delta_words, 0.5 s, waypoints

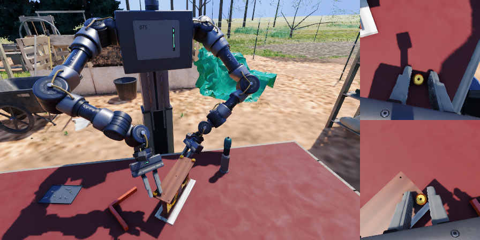R -99 522 427, 32 77 -55, -87 0 -50, 25. L 6 649 741, -56 77 -32, -50 0 87, 28. Base. Camera 665, -1 48 88, 100 2 0

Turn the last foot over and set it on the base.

R near 1 L right 1 up 1 close 28 B500500500
